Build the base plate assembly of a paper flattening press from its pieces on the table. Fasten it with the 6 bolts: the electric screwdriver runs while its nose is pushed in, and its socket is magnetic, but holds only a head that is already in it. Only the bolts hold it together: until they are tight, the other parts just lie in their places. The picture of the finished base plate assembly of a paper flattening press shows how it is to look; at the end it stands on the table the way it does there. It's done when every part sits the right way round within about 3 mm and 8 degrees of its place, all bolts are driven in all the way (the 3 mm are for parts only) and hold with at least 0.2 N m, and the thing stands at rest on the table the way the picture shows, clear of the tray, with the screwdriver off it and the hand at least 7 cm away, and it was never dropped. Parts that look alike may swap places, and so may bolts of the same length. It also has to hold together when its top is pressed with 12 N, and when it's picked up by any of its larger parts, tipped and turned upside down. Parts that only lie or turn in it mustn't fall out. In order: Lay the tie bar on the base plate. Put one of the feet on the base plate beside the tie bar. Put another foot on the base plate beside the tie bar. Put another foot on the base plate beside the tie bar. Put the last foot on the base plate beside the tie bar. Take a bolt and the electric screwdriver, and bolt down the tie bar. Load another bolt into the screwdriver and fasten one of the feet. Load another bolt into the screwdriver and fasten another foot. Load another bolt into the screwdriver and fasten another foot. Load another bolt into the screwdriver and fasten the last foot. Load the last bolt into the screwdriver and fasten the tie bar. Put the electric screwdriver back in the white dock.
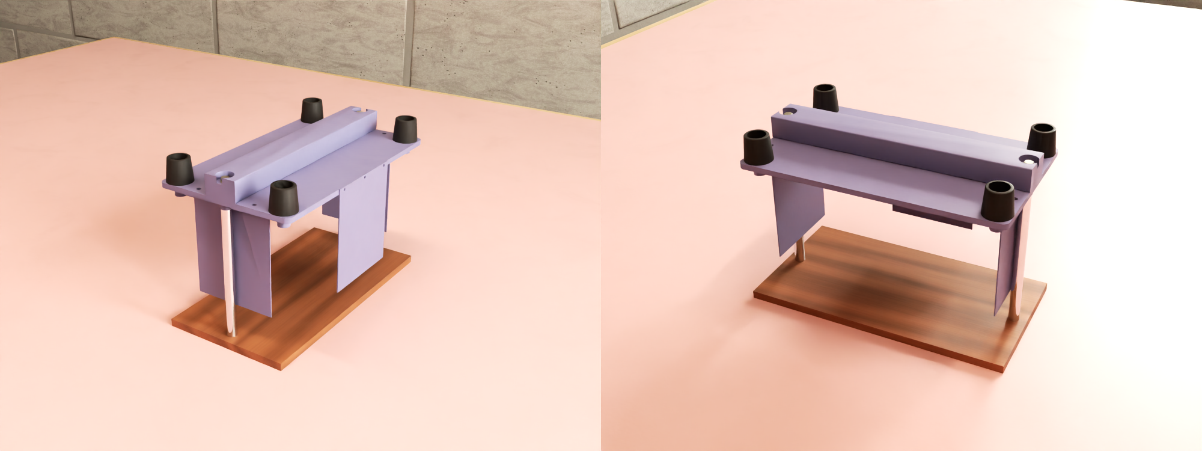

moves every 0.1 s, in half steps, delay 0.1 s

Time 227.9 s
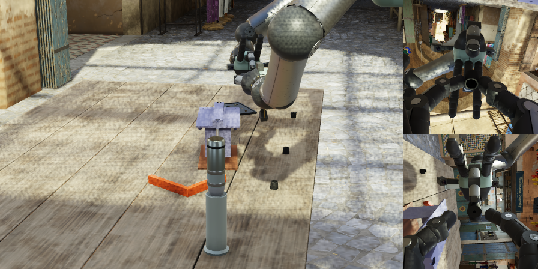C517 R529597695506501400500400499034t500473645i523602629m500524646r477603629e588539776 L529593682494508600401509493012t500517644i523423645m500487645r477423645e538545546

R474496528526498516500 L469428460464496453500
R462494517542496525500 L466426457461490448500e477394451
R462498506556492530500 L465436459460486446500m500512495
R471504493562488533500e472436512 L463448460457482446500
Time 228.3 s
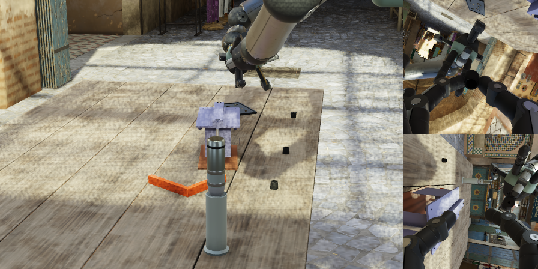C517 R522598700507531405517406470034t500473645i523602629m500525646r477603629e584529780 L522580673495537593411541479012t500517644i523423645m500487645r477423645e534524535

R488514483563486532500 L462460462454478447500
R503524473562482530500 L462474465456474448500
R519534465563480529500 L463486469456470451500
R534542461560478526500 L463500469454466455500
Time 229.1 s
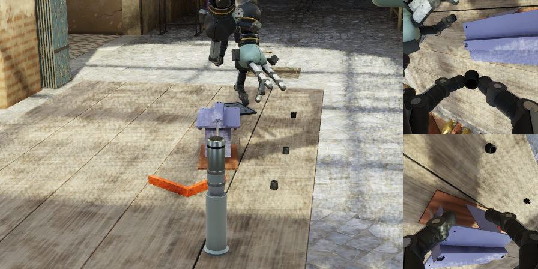C517 R534615686503594466562471427034t500473645i523602629m500525646r477603629e566522771 L504580657501587548477547415012t500517644i523423645m500487645r477423645e519500550

R580552446546478510500 L466558472452452475500
R575552452540482507500 L469568471454452482500
R565550457531486504500 L471574470457456485500
R546546469523490502500 L475576474463462490500
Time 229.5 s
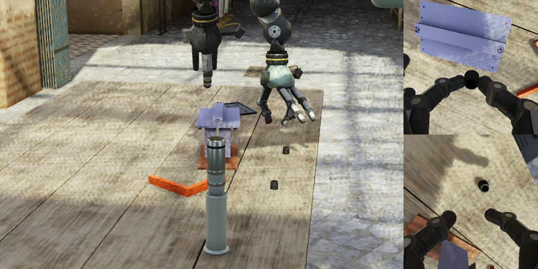C517 R549627676501600494573495431034t500473645i523602629m500525646r477603629e550530749 L496595649505598518515517403012t500517644i523423645m500487645r477423645e511501569

R525540482513494501500 L482576478470468494500e487526573
R512530492506496500500 L490566488480478498500
R506520497 L496550496489488500500
R503512500 L501534499
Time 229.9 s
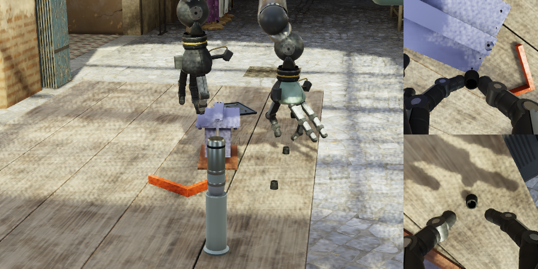C517 R552634674501600501575500434034t500473645i523602629m500525646r477603629e548534741 L493609645506600502532500405012t500517644i523423645m500487645r477423645e510507580

L503520500
L501510499
hold
L503498500
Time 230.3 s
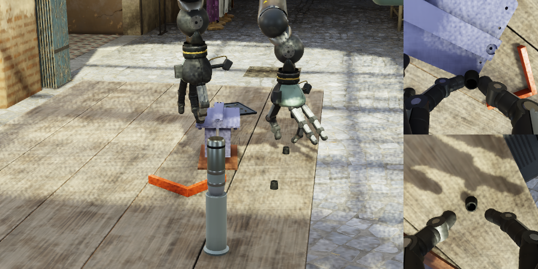C517 R552634674501600500575500434034t500473645i523602629m500525646r477603629e548535741 L493612645506600502532500405012t500517644i523423645m500487645r477423645e510509581

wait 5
Lm500512496
hold
hold
hold
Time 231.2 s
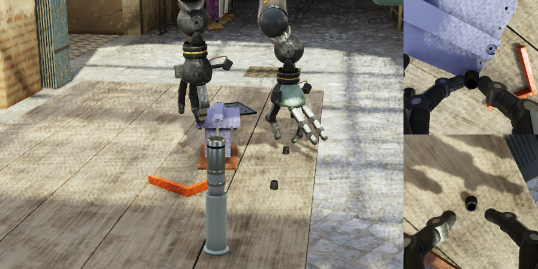C517 R552634674501600500575500434034t500473645i523602629m500525646r477603629e548535741 L493612645506600502532500405012t500517644i523423645m500487646r477423645e510509581

Lm500512495
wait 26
Lt500492498
hold
hold
Lt500492497
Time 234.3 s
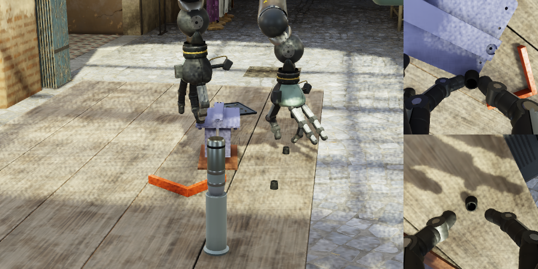C517 R552634674501600500575500434034t500473645i523602629m500525646r477603629e548535741 L493612645506600502532500405012t500517645i523423645m500487646r477423645e510509581

hold
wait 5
L503500500
L501506501
L501508501
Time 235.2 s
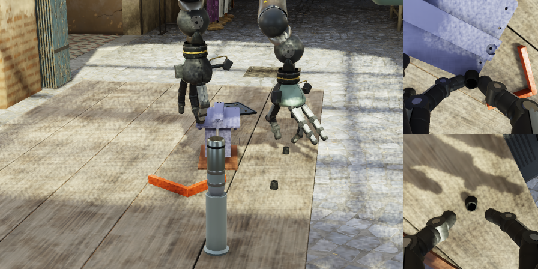C517 R552634674501600500575500434034t500473645i523602629m500525646r477603629e548535741 L493613645506600502532500405012t500517645i523423645m500487646r477423645e510509581

L501508501
L500506500
hold
Lt500497499m500505498
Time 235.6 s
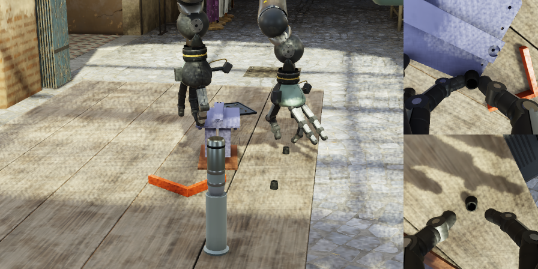C517 R552634674501600500575500434034t500473645i523602629m500525646r477603629e548535741 L493614646506600502532500405008t500515644i523423645m500490644r477423645e510510581

Lt500502501i500498499m500497501r500498499
Lt500503501m500496502
Lm500495501
Lt500504500i500493496m500495501r500493497
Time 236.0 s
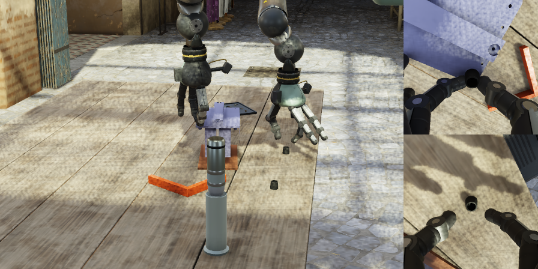C517 R552634674501600500575500434034t500473645i523602629m500525646r477603629e548535741 L493614646506600502532500405011t500516644i523421645m500488645r477422644e510510581

Lt500507501i500485492m500492501r500488494
Lt500506500i500483490m500493501r500483490
Li500488492
Li500490492r500490493
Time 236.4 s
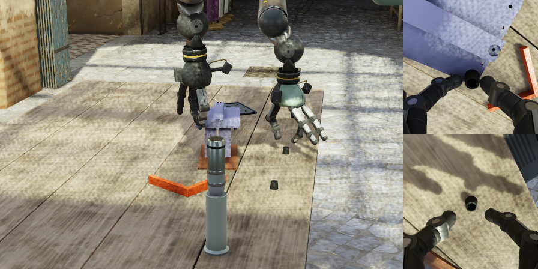C517 R552634674501600500575500434034t500473645i523602629m500525646r477603629e548535741 L493615646506600502532500405024t500522645i523406636m500480646r477408637e510510581

Lt500501500r500492494
Li500495496m500499500
Li500497498
Lr500499499
